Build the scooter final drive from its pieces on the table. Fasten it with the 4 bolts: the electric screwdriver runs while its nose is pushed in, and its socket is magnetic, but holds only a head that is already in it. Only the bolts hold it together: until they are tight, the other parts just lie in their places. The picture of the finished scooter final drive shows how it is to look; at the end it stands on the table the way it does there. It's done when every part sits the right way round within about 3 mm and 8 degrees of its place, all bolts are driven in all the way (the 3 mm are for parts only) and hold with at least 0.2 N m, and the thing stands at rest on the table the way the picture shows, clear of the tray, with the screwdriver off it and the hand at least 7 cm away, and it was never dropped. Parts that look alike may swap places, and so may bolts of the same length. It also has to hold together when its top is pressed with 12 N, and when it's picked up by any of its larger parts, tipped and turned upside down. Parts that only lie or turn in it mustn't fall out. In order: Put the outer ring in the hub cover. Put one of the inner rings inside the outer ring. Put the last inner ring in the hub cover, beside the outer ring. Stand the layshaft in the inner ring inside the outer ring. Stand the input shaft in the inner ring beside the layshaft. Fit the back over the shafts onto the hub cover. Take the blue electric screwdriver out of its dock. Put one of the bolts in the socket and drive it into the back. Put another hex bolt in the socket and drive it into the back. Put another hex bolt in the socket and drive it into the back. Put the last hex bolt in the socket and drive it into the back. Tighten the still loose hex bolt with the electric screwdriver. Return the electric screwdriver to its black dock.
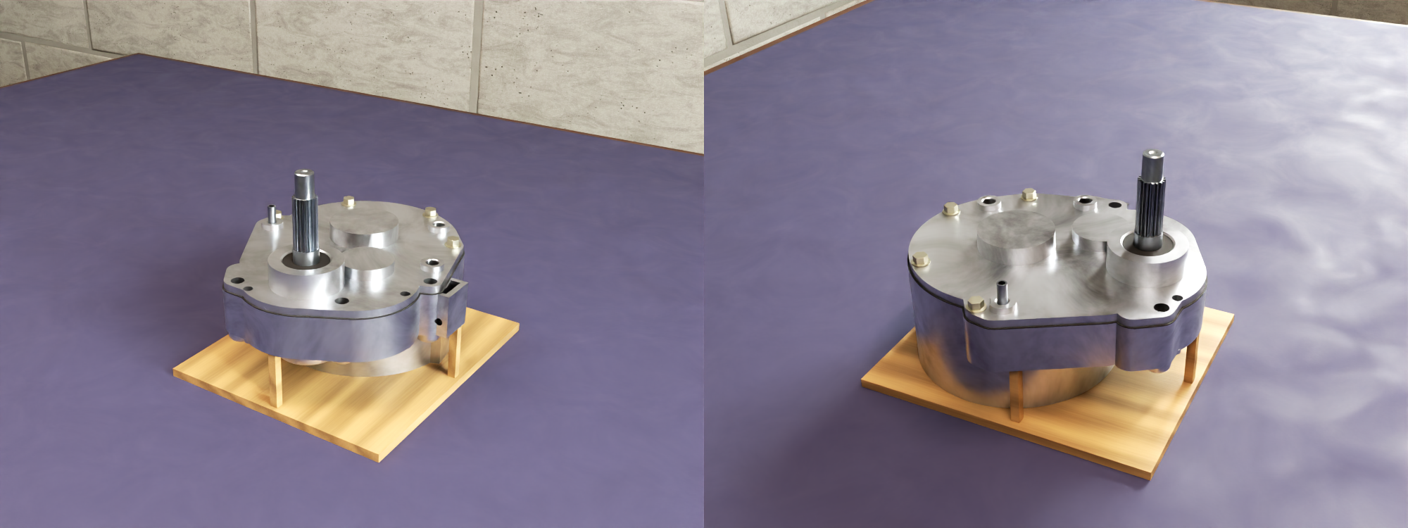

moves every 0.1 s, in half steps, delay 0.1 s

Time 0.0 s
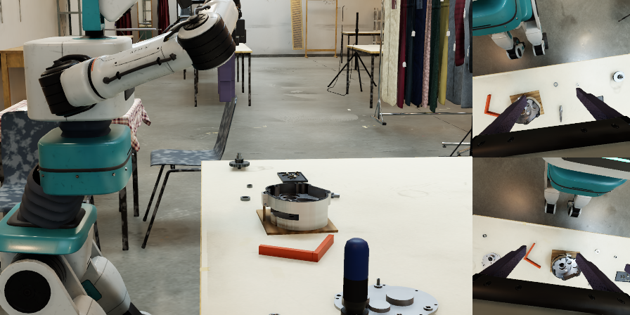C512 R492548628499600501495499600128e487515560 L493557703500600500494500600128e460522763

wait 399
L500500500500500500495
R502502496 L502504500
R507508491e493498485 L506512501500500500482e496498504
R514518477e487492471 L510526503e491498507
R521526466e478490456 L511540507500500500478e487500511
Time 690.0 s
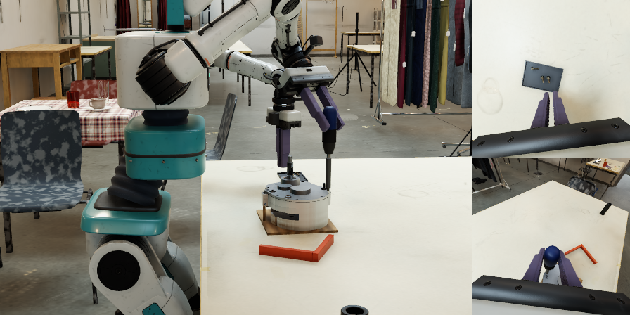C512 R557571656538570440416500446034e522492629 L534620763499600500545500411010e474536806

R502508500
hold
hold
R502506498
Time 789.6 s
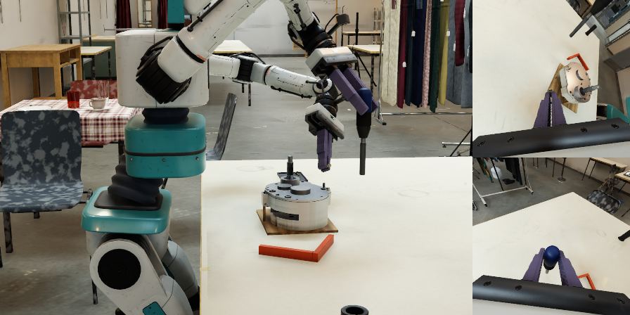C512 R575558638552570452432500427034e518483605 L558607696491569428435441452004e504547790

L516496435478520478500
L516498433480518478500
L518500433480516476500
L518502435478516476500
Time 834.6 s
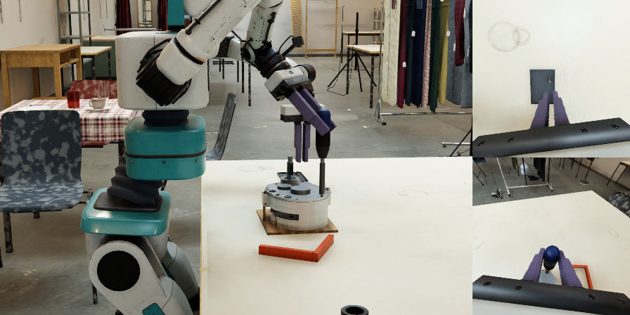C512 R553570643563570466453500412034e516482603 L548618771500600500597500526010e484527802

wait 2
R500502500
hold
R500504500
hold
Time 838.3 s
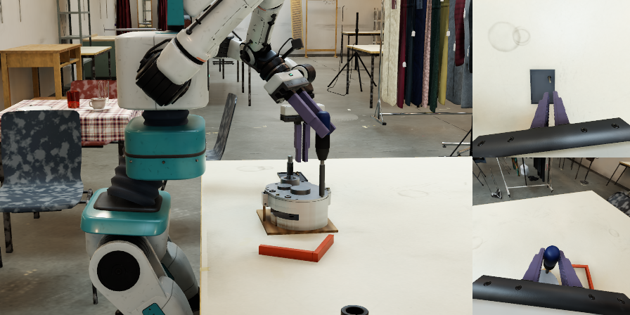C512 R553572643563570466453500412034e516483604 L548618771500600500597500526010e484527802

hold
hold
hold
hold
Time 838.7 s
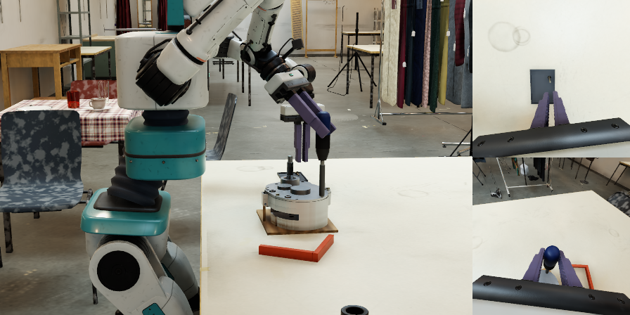C512 R553572643563570466453500412034e516483604 L548618771500600500597500526010e484527802

R500506500
hold
hold
R500506498
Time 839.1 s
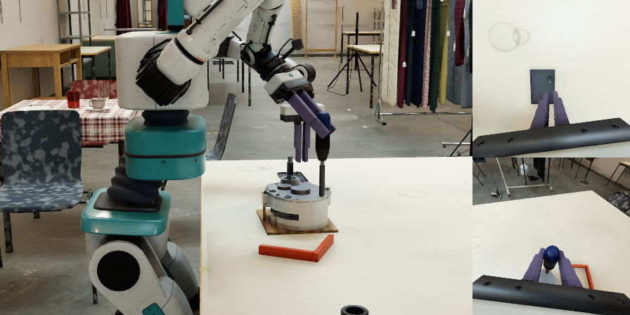C512 R553572643563570466453500412034e516483604 L548618771500600500597500526010e484527802

hold
R500508498
hold
R500506500
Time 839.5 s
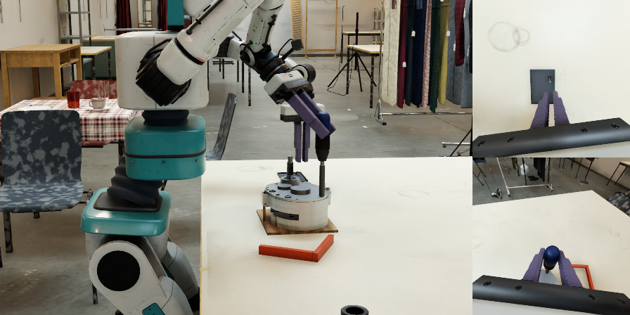C512 R552572643563570466453500412034e517483604 L548618771500600500597500526010e484527802

R500504500
Re498496502
hold
R500504500500500500500
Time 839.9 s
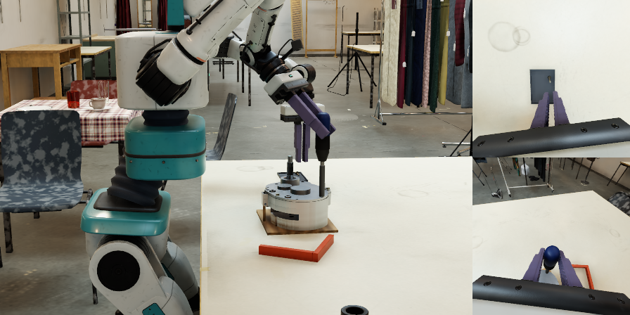C512 R552572643563570467453500412034e516482604 L548618771500600500597500526010e484527802

hold
hold
hold
hold
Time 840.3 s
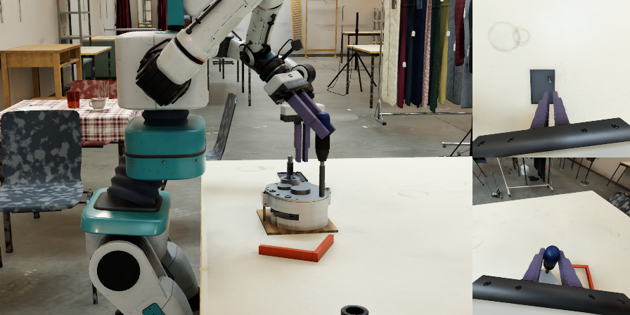C512 R552572643563570466453500412034e516482604 L548618771500600500597500526010e484527802

hold
hold
hold
hold
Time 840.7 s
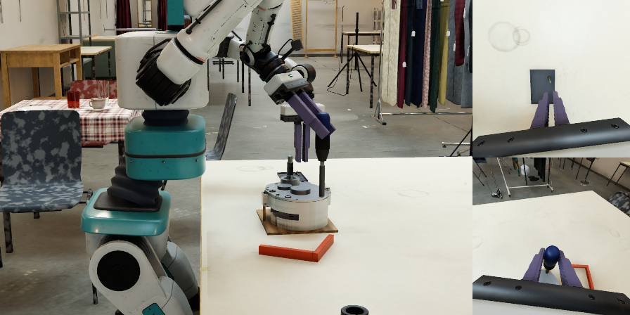C512 R552572643563570466453500412034e516482604 L548618771500600500597500526010e484527802

R500502500
R502498500
R502494500
R502488500
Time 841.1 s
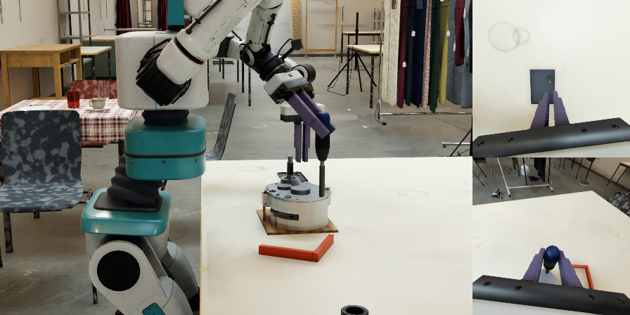C512 R553572643563570466453500412034e516482604 L548618771500600500597500526010e484527802

R500474500
R500464500
R498466498
R498470496
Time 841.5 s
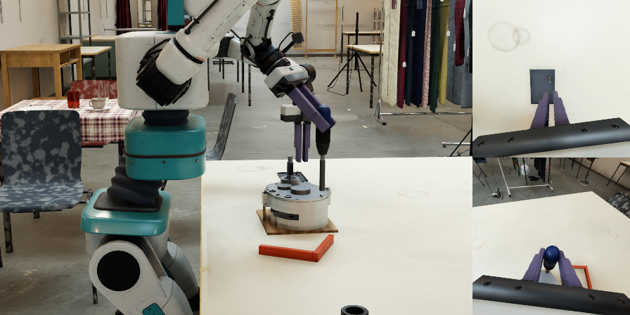C512 R553566643563570467453500412034e513480601 L548618771500600500597500526010e484527802

R500478500
R500486502
hold
hold
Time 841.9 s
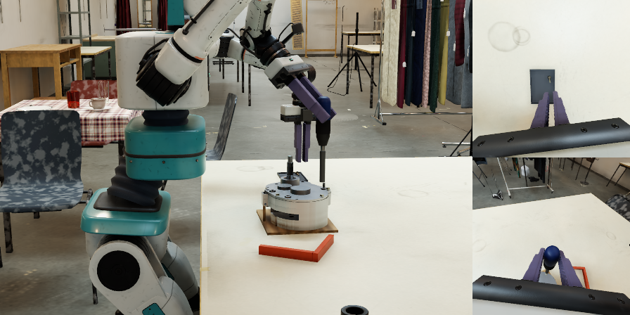C512 R553563643563570467453500412034e512479599 L548618771500600500597500526010e484527802

hold
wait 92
L500504504
L497510506
L497516512
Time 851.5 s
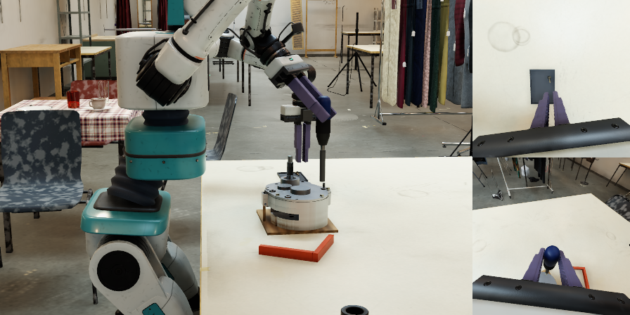C512 R553562643563570467453500412034e512479599 L548618771500600500597500526010e484528802

L494522518
L494528520
L494532518
L495528516
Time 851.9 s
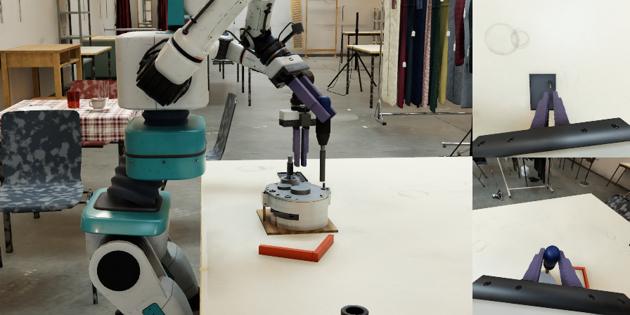C512 R553562643563570467453500412034e512479599 L547624775499600500597501526010e483530803

L495522512e494516503
Re496496500 L497516506
L502510502e498512502
L502506500
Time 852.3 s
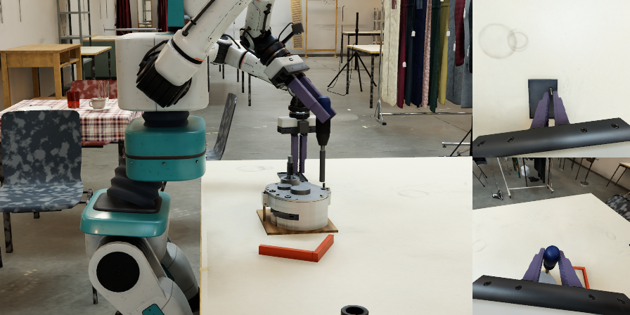C512 R553562643563570467453500412034e512479599 L546628777499600500597501526010e483532803

L500506500
hold
L500500500
L498500500500500500503
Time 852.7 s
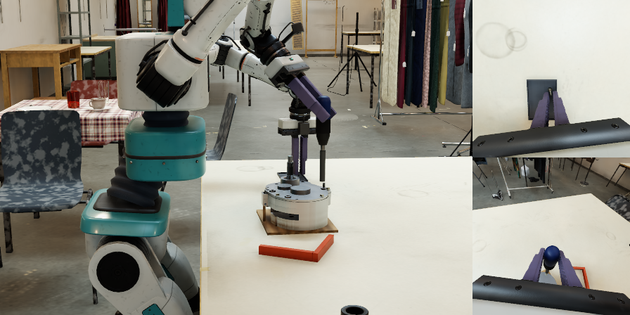C512 R553562643563570467453500412034e511479599 L546629777500600500597500526010e483533803

hold
L500500500
L500500502500500500495
L500500500
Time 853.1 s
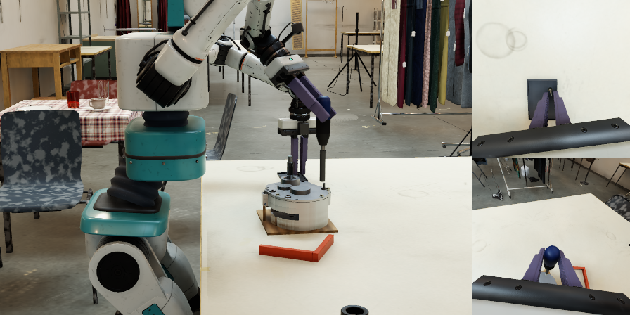C512 R553562643563570467453500412034e511479599 L546629777500600500597500526013e483533803

L500500500
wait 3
L498500500
L496500502
L492500503
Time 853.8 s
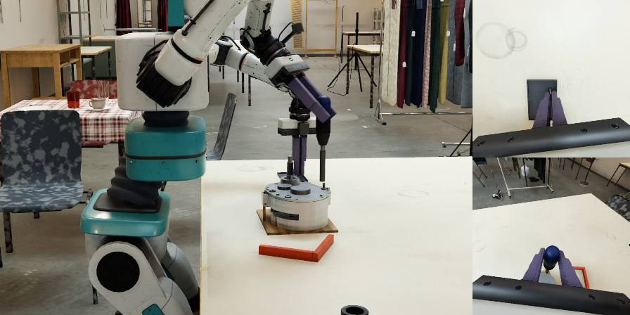C512 R553562643563570467453500412034e511479599 L546629777500600500597500526005e482533803

L489500505
L489502507
L491504507
L493506505
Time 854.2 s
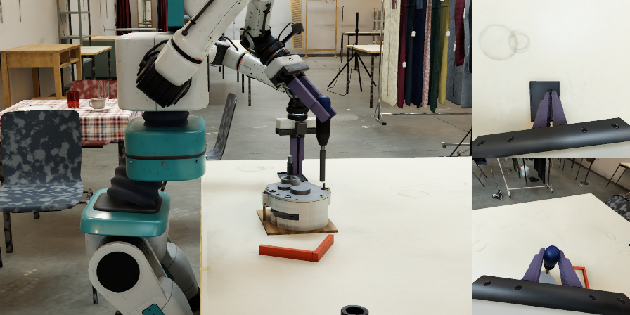C512 R553562643563570467453500412034e511479599 L544629778500600500597500526005e480533804

L496506504
L498506502
L500506500
L500504500
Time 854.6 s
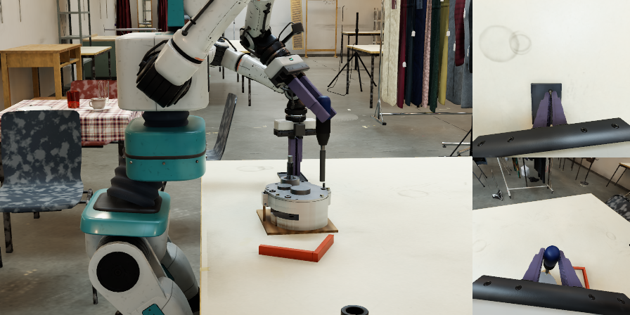C512 R553562643563570467453500412034e511479599 L543631779500600500597500526005e480534804

R500498500 L500506500
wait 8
L500504500
L500502500
L500500500
hold
L500500500500500500495
hold
hold
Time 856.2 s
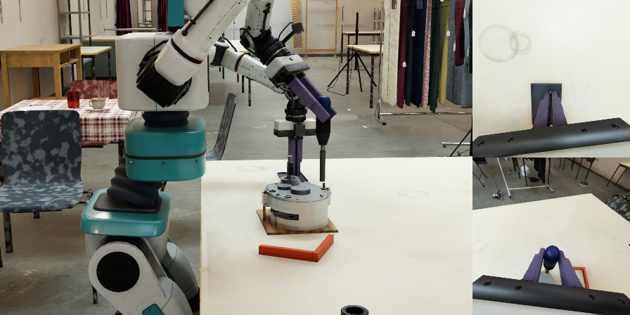C512 R553562643563570467453500412034e511479599 L543631779500600500597501526005e480534804

hold
hold
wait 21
R502498500500502500500 L500498500
R508496499500504500500 L500494500
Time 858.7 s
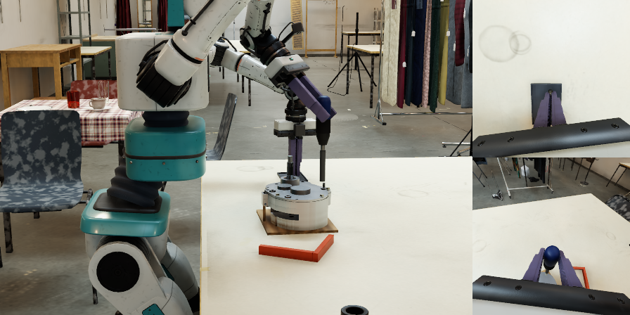C512 R553562643563570467453500412034e511479599 L543631779499600500597501526004e480534804

R518492496500508500500 L500488498498502500500
R533490493500516500500 L501482494498506500500
R547488490500522500500 L501474490496512500500
R557484487500526500500 L501468484492518499500
